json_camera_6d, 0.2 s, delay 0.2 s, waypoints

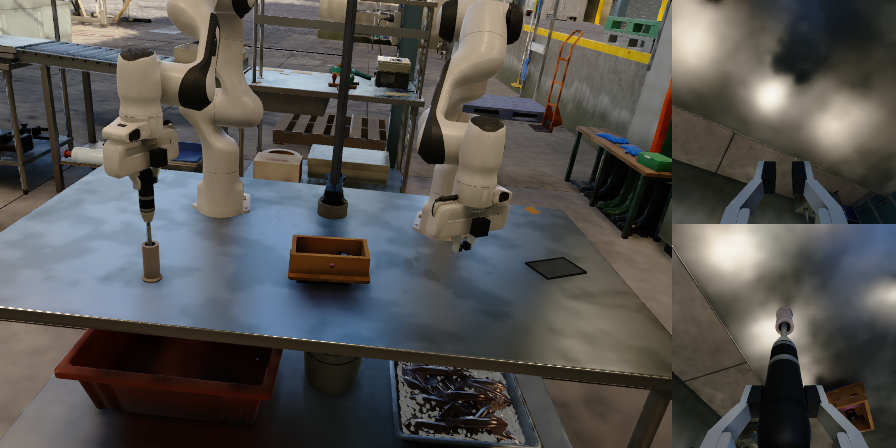R -434 -98 1231, -8 91 40, 40 -34 85, 34. L 285 48 1215, -9 91 40, 89 -11 44, 14. Camera 1460, 9 -91 -40
{"right": {"position": [-0.434, -0.098, 1.231], "rotation": [-0.913, -0.229, 0.337, 0.399, -0.342, 0.851], "gripper": 0.034}, "left": {"position": [0.285, 0.048, 1.215], "rotation": [-0.448, -0.397, 0.801, 0.890, -0.112, 0.442], "gripper": 0.014}}

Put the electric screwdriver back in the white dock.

{"right": {"position": [-0.438, -0.057, 1.252], "rotation": [-0.918, -0.226, 0.325, 0.387, -0.335, 0.859], "gripper": 0.024}, "left": {"position": [0.285, 0.048, 1.215], "rotation": [-0.447, -0.397, 0.801, 0.890, -0.112, 0.441], "gripper": 0.014}}
